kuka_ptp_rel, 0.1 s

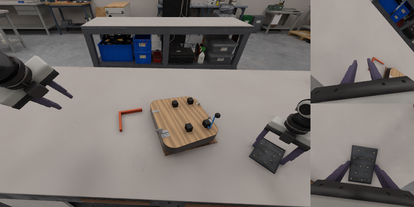R joints 70 65 -86 76 86 -74 58, 478 -476 14, 0 0 -100, -73 -68 -1, 96. L joints 87 72 -73 119 71 -83 102, 511 336 255, 53 4 -85, 70 -58 41, 40. Torso joints 341. Base. Camera 155 3 558, 75 2 -66, 3 -100 0

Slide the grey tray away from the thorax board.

R: PTP_REL {A1 0.18, A2 0.17, A3 0.10, A4 0.28, A5 -0.02, A6 -0.27, A7 0.10}
R: GRIP(79.6)
L: PTP_REL {A1 -0.01, A2 0.06, A3 0.00, A4 0.02, A5 0.01, A6 0.04, A7 -0.02}
